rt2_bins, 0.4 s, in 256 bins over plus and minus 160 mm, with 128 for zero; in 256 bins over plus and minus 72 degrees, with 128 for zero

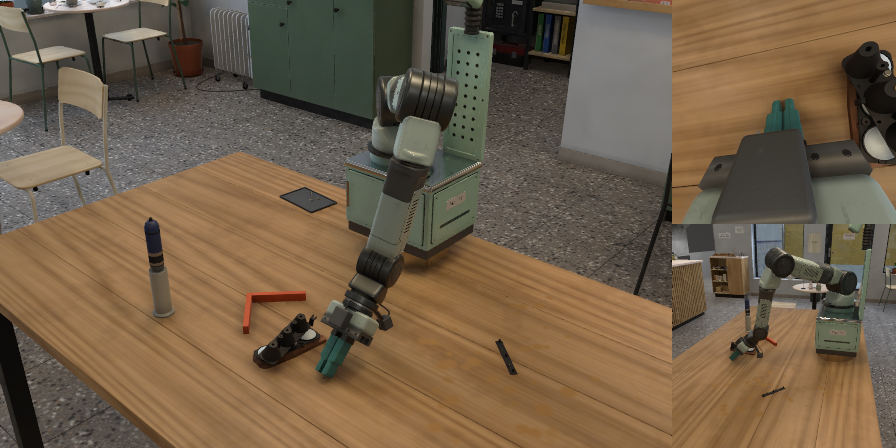R 503 198 19, 70 0 -72, -1 -100 -1, 6. Camera 1294 986 883, -65 -62 -45, -69 73 -1

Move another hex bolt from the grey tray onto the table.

0 128 128 128 128 128 128 198
